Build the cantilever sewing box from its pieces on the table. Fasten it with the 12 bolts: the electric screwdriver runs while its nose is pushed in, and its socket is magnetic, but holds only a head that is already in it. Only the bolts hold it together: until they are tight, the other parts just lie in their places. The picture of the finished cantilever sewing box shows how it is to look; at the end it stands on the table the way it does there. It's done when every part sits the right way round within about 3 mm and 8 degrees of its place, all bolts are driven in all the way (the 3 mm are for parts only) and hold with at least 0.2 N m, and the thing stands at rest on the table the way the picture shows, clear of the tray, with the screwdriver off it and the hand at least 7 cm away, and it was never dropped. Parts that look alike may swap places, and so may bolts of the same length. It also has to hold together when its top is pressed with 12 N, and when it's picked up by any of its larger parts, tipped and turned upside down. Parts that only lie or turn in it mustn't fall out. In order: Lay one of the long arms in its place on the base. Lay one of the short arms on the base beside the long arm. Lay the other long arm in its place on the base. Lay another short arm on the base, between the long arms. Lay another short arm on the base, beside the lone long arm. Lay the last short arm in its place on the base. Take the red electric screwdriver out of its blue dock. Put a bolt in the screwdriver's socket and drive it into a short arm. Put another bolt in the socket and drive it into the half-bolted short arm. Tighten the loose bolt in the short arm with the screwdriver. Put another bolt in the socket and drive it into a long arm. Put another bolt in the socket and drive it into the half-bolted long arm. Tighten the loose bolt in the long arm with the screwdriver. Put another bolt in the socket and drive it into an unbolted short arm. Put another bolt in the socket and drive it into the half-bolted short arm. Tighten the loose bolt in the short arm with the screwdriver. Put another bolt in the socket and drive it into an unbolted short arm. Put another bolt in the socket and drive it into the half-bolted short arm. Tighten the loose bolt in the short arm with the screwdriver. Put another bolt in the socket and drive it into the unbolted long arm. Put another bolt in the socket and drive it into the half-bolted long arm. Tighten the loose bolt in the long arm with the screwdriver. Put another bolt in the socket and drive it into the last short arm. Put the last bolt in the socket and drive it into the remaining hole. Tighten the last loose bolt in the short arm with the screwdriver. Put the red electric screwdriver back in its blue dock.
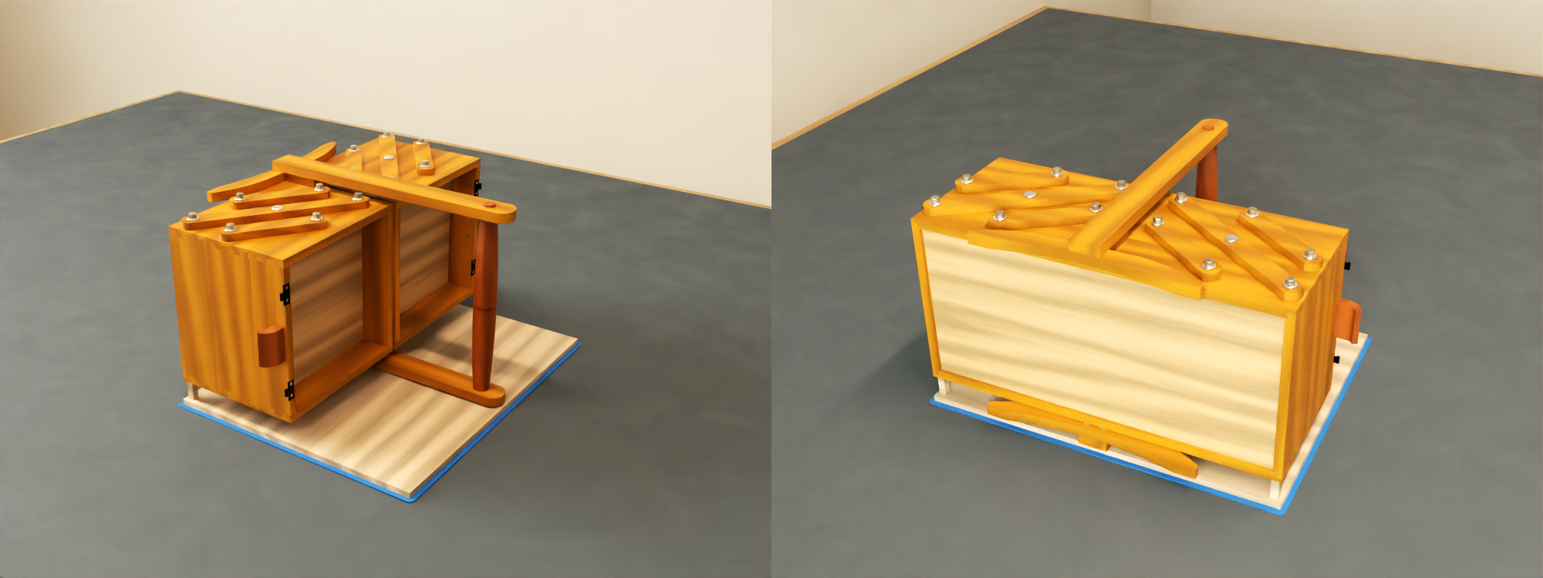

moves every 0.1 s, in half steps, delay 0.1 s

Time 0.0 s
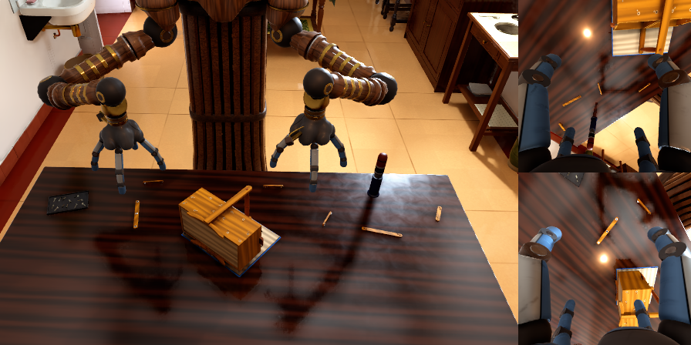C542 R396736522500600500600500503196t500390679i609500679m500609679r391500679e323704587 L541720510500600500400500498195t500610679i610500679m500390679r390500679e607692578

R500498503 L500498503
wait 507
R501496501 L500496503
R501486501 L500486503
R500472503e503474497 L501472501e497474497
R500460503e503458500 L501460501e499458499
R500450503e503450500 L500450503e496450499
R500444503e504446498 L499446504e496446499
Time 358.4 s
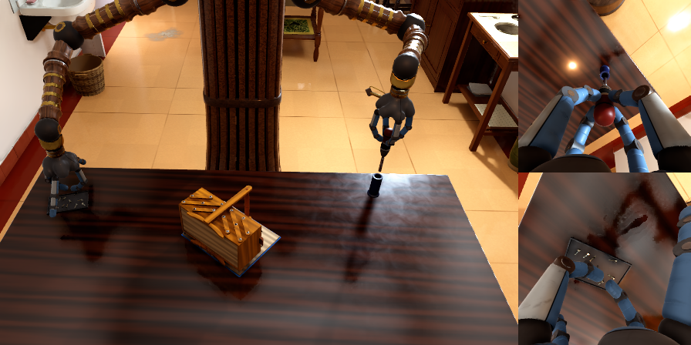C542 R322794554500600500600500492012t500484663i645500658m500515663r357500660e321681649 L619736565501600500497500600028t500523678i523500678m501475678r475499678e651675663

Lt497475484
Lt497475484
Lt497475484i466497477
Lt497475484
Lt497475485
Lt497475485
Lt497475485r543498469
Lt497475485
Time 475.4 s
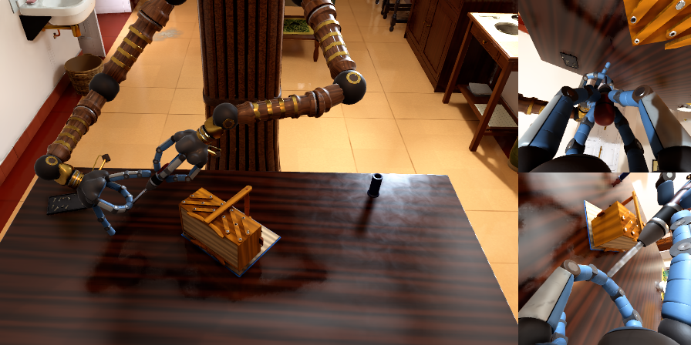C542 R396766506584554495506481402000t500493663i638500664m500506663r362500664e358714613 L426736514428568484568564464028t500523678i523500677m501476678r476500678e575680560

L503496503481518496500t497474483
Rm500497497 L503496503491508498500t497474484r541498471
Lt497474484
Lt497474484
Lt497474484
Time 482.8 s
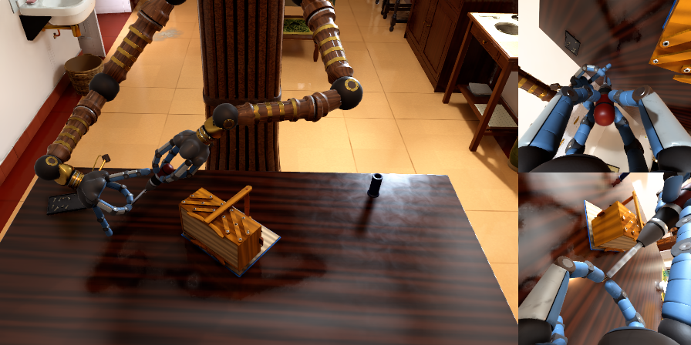C542 R396766506584554495506481402010t500485663i646500658m500515663r355500658e358714612 L426736514428567483566574509028t500523678i523500677m500476678r476500678e574689564

R468486511503502506500r500500499 L511496502t497473483
R451494523509504511500e475482507 L527494503t497473483
R441504538515510516500r499500499 L544486503501498499500t497473483
R433514549521514522500 L558472496507496493500t497473483
R427522555524518527500e470490538 L566458488514492485500t497473483e526446483
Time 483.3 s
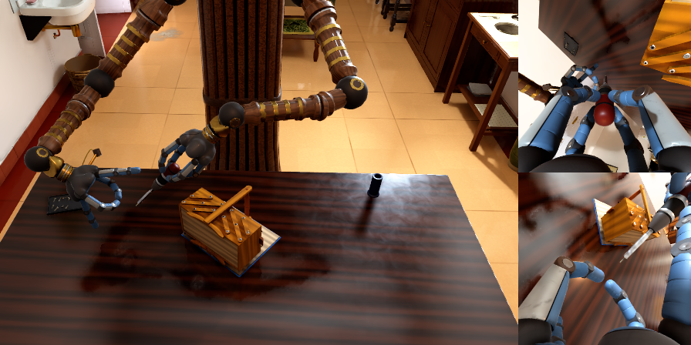C542 R383766512578562495502490401010t500485663i646500658m500515663r354500657e353712617 L432735514429568483567573511028t500523678i523500677m500476678r476500678e579688565

R420524557525522532500 L571448479518486478500t497473483
R417524557528526534500 L572440472522484474500t497473483i464501475
R420526557527530536500e473488541 L574434470523480469500t497473483e496404463
R421526555524532539500 L574432470523478467500t497473483
R422524558523532540500 L572432472521476465500t497473483
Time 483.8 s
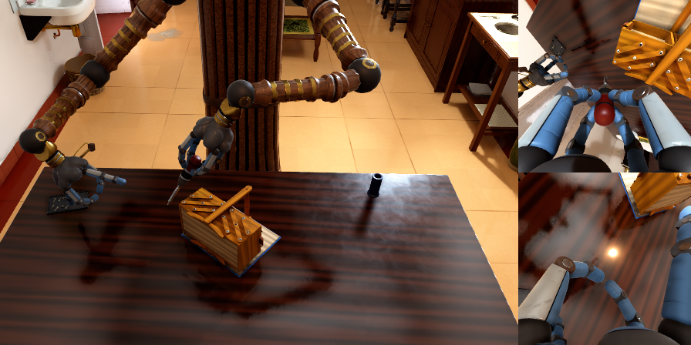C542 R359775527554584496476511403010t500485663i646500658m500515663r354500657e345711631 L453721507449585487578552534028t500523678i523500677m501476678r476500678e584669559

R422524558521534539500 L575438472521474465500t497473483e475406471
R420524557517534538500 L578450469518474465500t497473483
R421524555513534536500e490496540 L579466467516476465500t497473483
R426526554510532534500 L581486466513478468500t497473483
R431524551508528529500 L577498470509480473500t497473483r541498470
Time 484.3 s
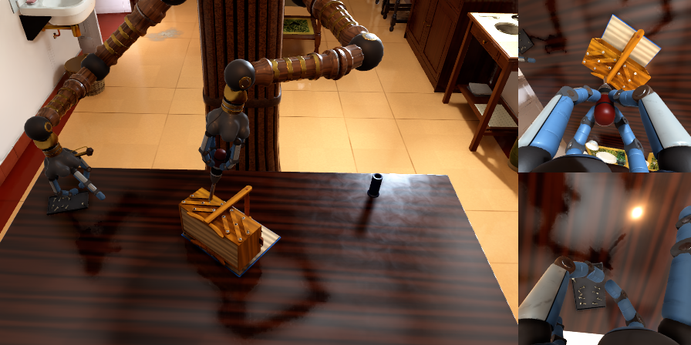C542 R336783542520598498442511419010t500485663i646500658m500515663r354500657e341711645 L474709499480598495579519559028t500523678i523500677m501476678r476500678e581647553

R439520545507522525500 L570504475506484476500t497473483r542498470e484474494
R449520537504518520500 L557508479504488481500t497473483
R463526528503514514500e503502511 L539518487504490487500t497473483r541498470
R478526518502508510500 L522524493502494491500t497473483r541498471
R492524509 L510522498t497473483
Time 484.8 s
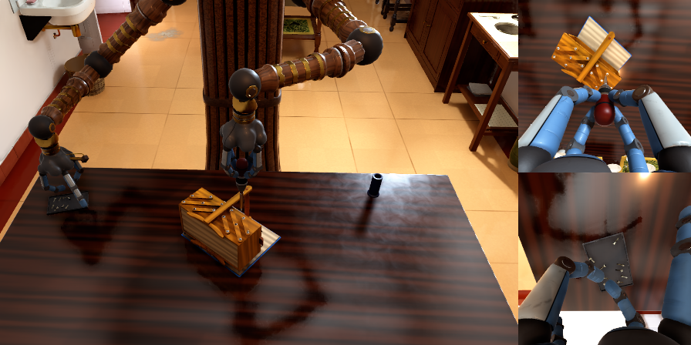C542 R320790552502600501427502432010t500485663i646500658m500515663r354500657e342713654 L490713493497600500572502569028t500523678i523500677m501476678r476500678e579642552

R502518504 L506514503t497473483
R503506503 Lt497473483r541498470
Lt497473482
Lt497473482
Lt497473483
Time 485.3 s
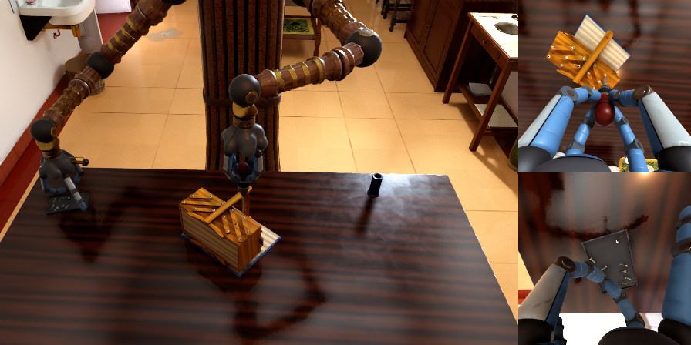C542 R320793553501600501427501432010t500485663i646500658m500515663r354500657e343714654 L490717493498600500572501569028t500523678i523500677m501476678r476500678e578643552

Lt497473483
Lt497473483
Lt497473483
Lt497473483
Lt497473483
Lt497473483
Lt497473483
Lt497473483
Lt497473483
Lt497473483
Lt497473483
Lt497473483
Lt497473483m499543469
Lt497473483
Lt497473482i464500475
Lt497473482
Lt497473482
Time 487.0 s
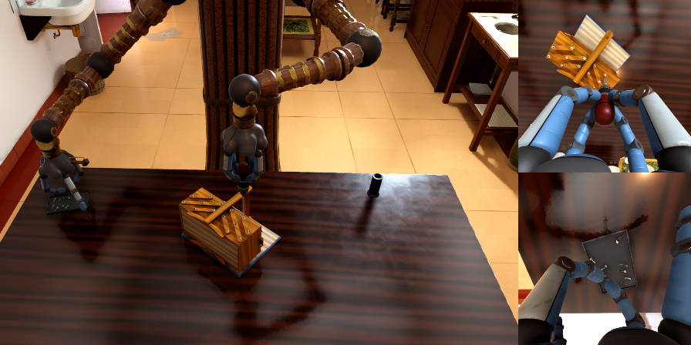C542 R320793553501600501427501432010t500485663i646500658m500515663r354500657e343714654 L490717492498600500572501569028t500523678i523500677m501476678r476500678e578643552

Lt497473483
Lt497473483r541498471
Lt497473483m499542469
Lt497473483
Lt497473483m499543469r541498470
Lt497473483
Lt497473483
Lt497473483
Lt497473483
Lt497473483
